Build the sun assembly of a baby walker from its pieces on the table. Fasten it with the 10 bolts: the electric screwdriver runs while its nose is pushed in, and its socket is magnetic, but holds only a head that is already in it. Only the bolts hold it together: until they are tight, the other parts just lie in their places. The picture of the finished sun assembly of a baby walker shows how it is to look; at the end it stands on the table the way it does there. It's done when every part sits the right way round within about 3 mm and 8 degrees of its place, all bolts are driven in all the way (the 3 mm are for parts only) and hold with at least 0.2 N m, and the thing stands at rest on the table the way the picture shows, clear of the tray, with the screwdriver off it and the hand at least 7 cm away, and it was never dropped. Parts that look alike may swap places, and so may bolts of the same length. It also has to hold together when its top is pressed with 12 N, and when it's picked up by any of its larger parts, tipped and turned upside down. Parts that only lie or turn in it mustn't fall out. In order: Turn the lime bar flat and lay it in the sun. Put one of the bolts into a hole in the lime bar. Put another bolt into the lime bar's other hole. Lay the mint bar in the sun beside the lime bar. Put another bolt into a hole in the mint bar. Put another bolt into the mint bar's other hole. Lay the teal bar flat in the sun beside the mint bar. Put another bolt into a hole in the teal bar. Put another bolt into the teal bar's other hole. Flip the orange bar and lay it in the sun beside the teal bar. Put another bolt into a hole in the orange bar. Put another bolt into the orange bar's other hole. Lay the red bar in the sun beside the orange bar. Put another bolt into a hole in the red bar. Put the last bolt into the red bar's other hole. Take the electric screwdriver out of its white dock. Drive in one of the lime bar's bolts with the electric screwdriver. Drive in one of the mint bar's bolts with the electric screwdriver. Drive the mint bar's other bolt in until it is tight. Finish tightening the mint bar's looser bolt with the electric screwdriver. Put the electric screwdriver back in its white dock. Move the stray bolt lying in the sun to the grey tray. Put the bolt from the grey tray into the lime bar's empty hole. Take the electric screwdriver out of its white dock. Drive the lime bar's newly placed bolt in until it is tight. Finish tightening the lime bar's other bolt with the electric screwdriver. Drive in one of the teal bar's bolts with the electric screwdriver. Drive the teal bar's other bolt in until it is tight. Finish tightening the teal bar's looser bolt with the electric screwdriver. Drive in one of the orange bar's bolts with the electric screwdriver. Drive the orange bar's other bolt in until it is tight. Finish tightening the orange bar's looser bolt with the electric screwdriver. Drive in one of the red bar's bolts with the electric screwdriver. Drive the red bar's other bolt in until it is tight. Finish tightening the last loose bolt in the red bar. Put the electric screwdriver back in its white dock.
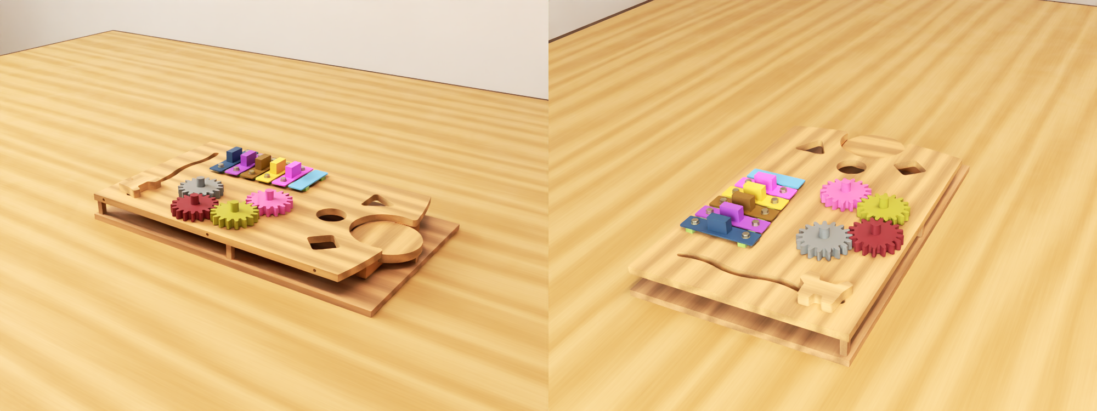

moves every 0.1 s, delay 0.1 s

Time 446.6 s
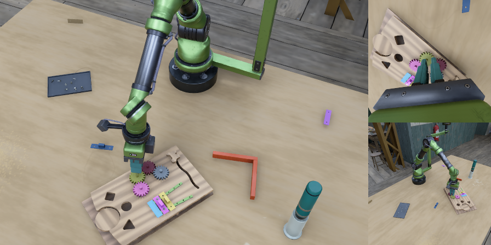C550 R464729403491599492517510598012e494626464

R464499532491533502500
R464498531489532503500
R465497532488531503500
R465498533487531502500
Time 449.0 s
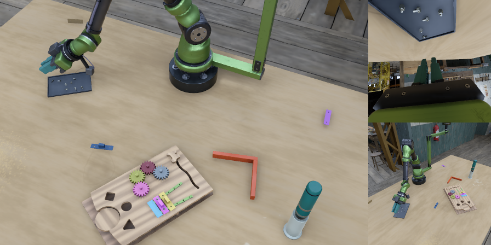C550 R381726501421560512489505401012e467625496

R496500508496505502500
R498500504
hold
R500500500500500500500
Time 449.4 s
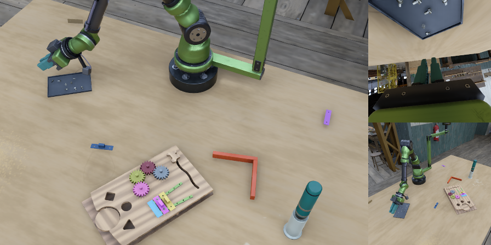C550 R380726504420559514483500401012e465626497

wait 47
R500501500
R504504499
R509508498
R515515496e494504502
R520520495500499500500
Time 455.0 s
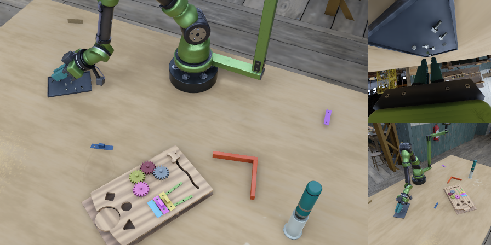C550 R390737502420559513484500401012e461629497

R501507500
R500505500
hold
hold
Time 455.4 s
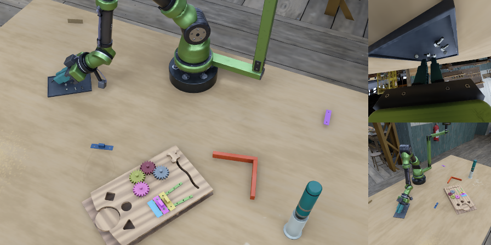C550 R390740502420559513484500401012e458631496

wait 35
R500500500500500500488
hold
hold
hold
hold
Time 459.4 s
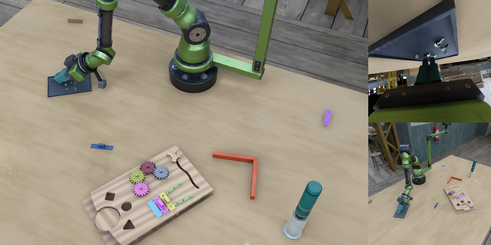C550 R390740502420559513484500401005e458631496

hold
hold
hold
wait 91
R500497500
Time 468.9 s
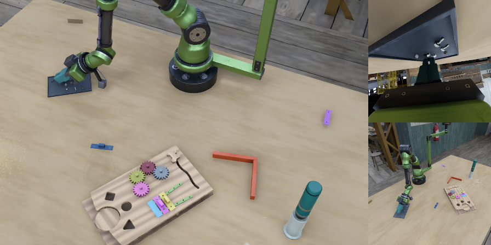C550 R390740502420559513484500401005e458631496

R500490500
R502483496497500499500
R507478486491501497500
R512477474485503493500
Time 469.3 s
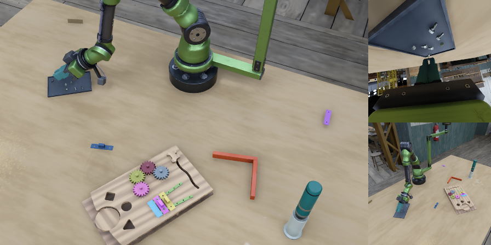C550 R391735500421560511484497401005e462628497

R518480462479504490500
R524485456477504487500
R529490455477504484500
R533494455478504482500
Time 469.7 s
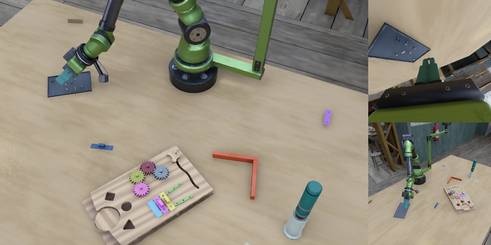C550 R400727483432573494475469408005e477619499

R536499456480504479500
R538503456482505478500
R537504455483506478500
R536504456485506478500
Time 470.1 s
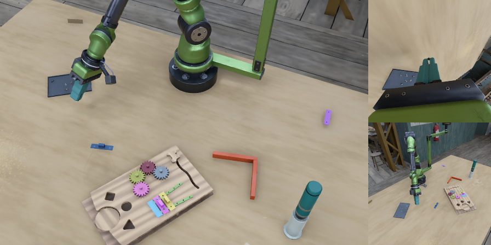C550 R414726466452585477459455421005e485616498

R535503457488506479500
R536501458491507480500
R537500460495509481500
R537499460498510483500
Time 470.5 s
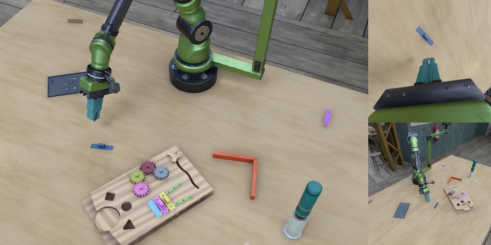C550 R432728444480590462434459437005e487616493

R537498460500511484500
R536498460501511486500
R535499461503511487500
R536500462504511488500
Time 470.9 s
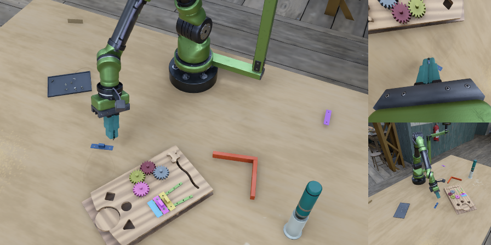C550 R448727426495594465418477448005e490617485

R537500462504512489500
R536499462504512491500
R534500463504513493500
R532501463504514495500
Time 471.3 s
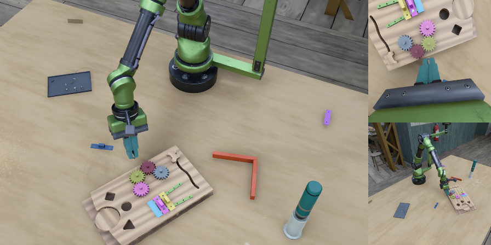C550 R464727409505596471407493463005e494620475

R533501462504514496500
R532500465504513498500
R528500471502512500500
R521501479501509500500
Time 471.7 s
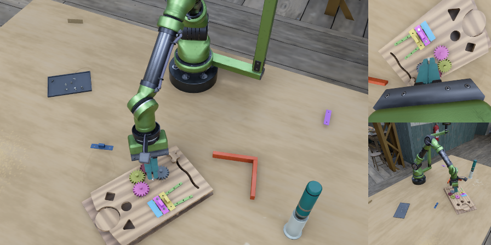C550 R477727394504597476402500481005e502625464

R512505488500505500500
R506507494500502500500
R502506497500501500500
R501503499
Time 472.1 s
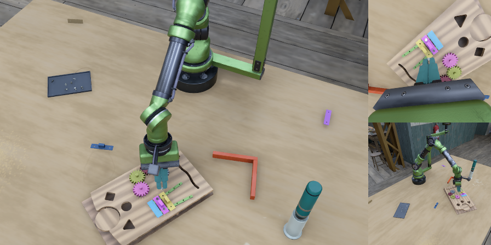C550 R483729387502597477401500490005e506628459

hold
hold
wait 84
R500501499
R500505498
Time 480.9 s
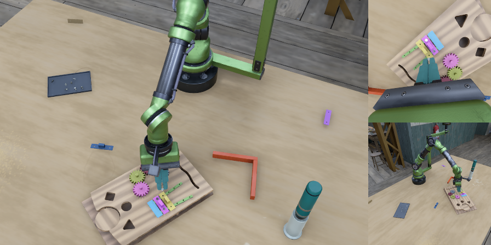C550 R483730387502597477400500490005e506628459

R501508497
R500509497
R500508498
R500506499
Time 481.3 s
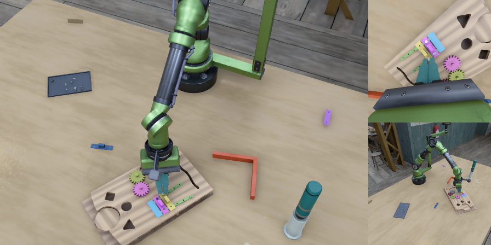C550 R483733386502597477400500490005e506630457

R500505500
R500504500
hold
R500501500
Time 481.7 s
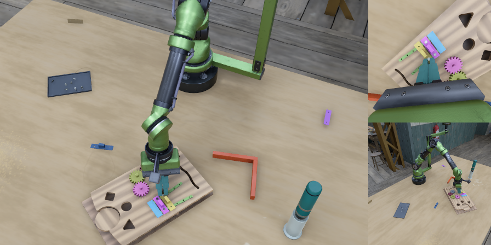C550 R483735386502597477400500490005e506631456

hold
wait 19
R500500500500499500515
R500500500500499500505
hold
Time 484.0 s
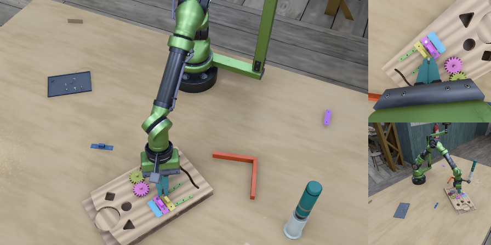C550 R484735386502597477401500490005e506631456

hold
hold
hold
hold
